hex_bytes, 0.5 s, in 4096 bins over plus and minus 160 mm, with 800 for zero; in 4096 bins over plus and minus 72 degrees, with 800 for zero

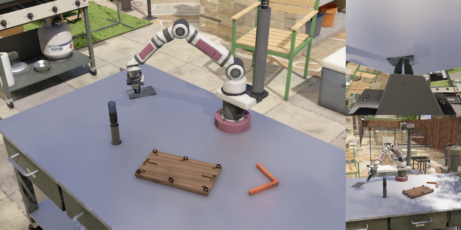R -209 1017 1893, -1 83 56, -100 -2 1, 6. Camera 1114, -2 52 85, 100 3 0

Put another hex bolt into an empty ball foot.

BC97BB3BC7BB98C7DAFF8
